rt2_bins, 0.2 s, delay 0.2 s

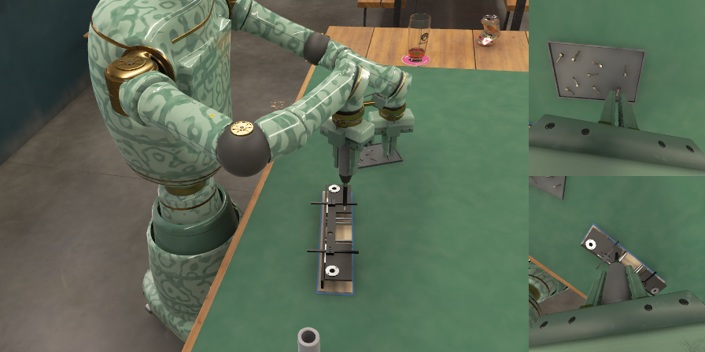R 495 -136 169, -1 -1 -100, 87 -50 0, 33. L 575 125 30, 0 0 -100, 96 28 0, 7. Base. Camera 616 -1026 856, -26 74 -62, 96 27 -9

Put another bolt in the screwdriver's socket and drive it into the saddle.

0 128 127 128 128 128 128 253 128 128 128 128 128 128 235 128 128 128
